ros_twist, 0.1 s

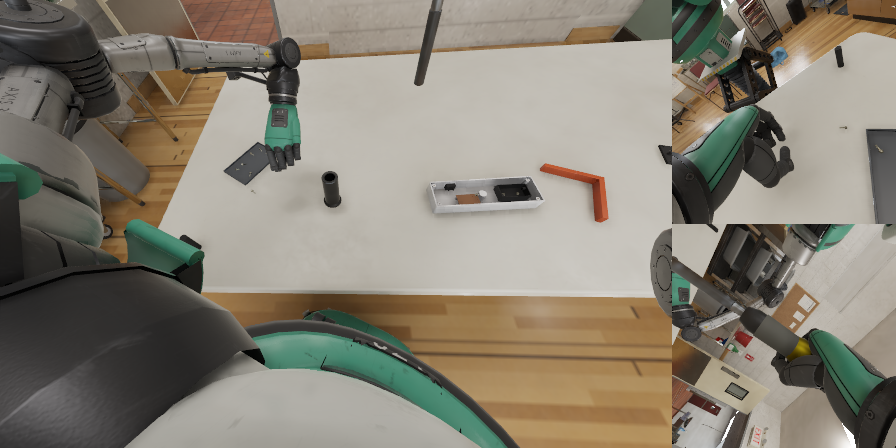R 444 122 513, 57 82 -7, -82 57 -5, 0, tips 35 65 102, 20 36 70, 5 35 70, -9 32 64, -22 31 61. L 417 349 88, -9 6 -99, 92 40 -6, 2, tips 17 -35 107, 19 -59 108, 6 -44 74, -10 -40 66, -21 -39 59. Base. Head 26 54. Camera 125 32 501, 41 25 -88, 43 -90 -6

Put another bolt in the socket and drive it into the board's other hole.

right_twist: {linear: {x: 0.000, y: 0.000, z: 0.000}, angular: {x: 0.00, y: 0.00, z: 0.00}}
right_gripper: {position: 0.000}
right_thumb: {thumb_x: 0.000, thumb_y: 0.000, thumb_z: 0.000}
right_index: {index_x: 0.000, index_y: 0.000, index_z: 0.000}
right_middle: {middle_x: 0.000, middle_y: 0.000, middle_z: 0.000}
right_ring: {ring_x: 0.000, ring_y: 0.000, ring_z: 0.000}
right_little: {little_x: 0.000, little_y: 0.000, little_z: 0.000}
left_twist: {linear: {x: -0.048, y: 0.074, z: -0.076}, angular: {x: -0.15, y: -0.01, z: -0.73}}
left_gripper: {position: 0.002}
left_thumb: {thumb_x: 0.000, thumb_y: 0.000, thumb_z: 0.000}
left_index: {index_x: 0.000, index_y: 0.000, index_z: 0.000}
left_middle: {middle_x: 0.000, middle_y: 0.000, middle_z: 0.000}
left_ring: {ring_x: 0.000, ring_y: 0.000, ring_z: 0.000}
left_little: {little_x: 0.000, little_y: 0.000, little_z: 0.000}
cmd_vel: {linear: {x: 0.000, y: 0.000}, angular: {z: 0.00}}
head: {pan: 0.00, tilt: 0.00}
